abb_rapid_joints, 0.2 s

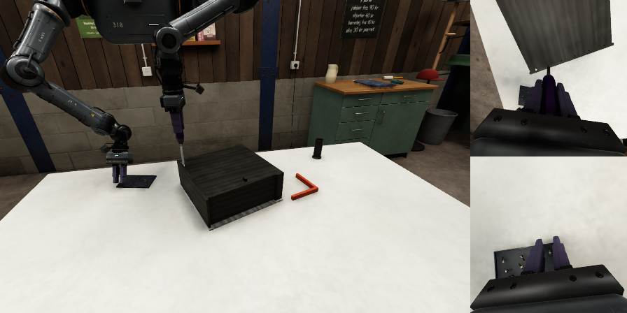R joints 46 26 -135 93 -3 -70 -31, 257 -184 35, 47 -16 -87, -33 -95 0, 20. L joints 90 22 -116 106 -65 -8 65, 401 95 296, 0 0 -100, 95 -30 0, 27. Torso joints 639. Base. Camera 1208 74 581, -85 24 -46, 28 96 -2
T_ROB_R: MoveAbsJ [45.7,25.8,-134.6,92.8,-3.3,-69.6,-30.6], vmax, fine, tool0;
T_ROB_R: g_MoveTo 19.9;
T_ROB_L: MoveAbsJ [89.6,22.1,-116.2,106.5,-64.9,-7.7,65.3], vmax, fine, tool0;
T_ROB_L: g_MoveTo 27.3;
Set_torso [639.4];
Set_base [0.0,0.0,0.0];

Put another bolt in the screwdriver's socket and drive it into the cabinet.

T_ROB_R: g_MoveTo 10.9;
T_ROB_L: MoveAbsJ [89.6,22.1,-116.1,106.5,-64.9,-7.6,65.4], vmax, fine, tool0;
T_ROB_L: g_MoveTo 0.0;
